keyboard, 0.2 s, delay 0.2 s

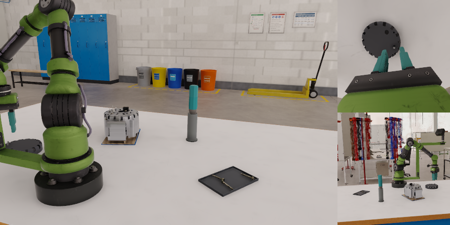R -564 297 854, 0 100 0, -92 1 -38, 34. Camera 383, 0 26 97, 100 -1 0

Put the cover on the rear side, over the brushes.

-
